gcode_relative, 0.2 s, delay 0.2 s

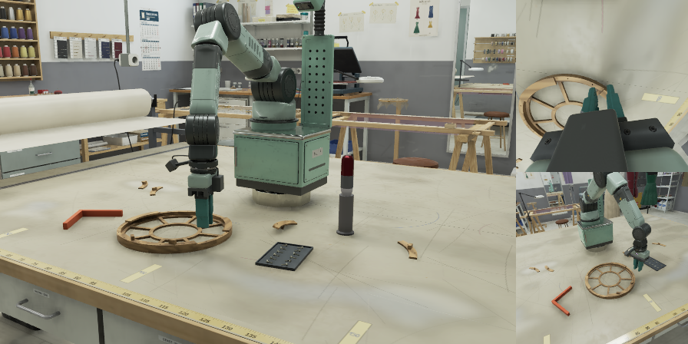R 515 79 80, 0 0 -100, 94 33 0, 20. Camera 1460 827 465, -83 -52 -22, -53 85 0

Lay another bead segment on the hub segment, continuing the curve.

G91 G1 X-25.3 Y39.1 Z3.2 A-0.1 B-0.1 C6.3 S21.8
